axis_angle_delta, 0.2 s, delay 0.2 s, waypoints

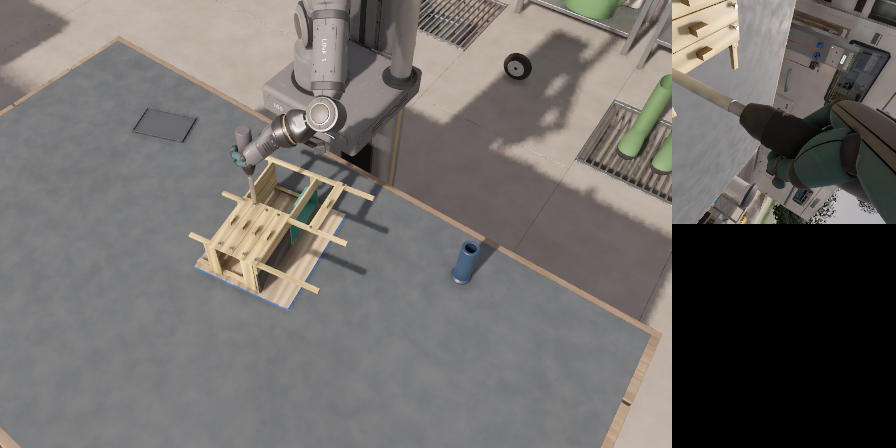R 432 77 268, -6 -86 -51, 100 -1 -9, 0, tips 13 40 103, 18 46 103, 4 31 100. Base. Camera 972 724 1138, -48 -35 -81, -60 80 1

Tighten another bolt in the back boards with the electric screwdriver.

position: 0.0 0.0 -0.6; rotation: 0.99 -0.10 0.12 0.4; gripper: 0.0; thumb: 0.2 1.5 -0.7; index: -0.1 -1.1 -0.5; middle: 0.0 -0.3 -0.2
base: 0.0 0.1 0.0
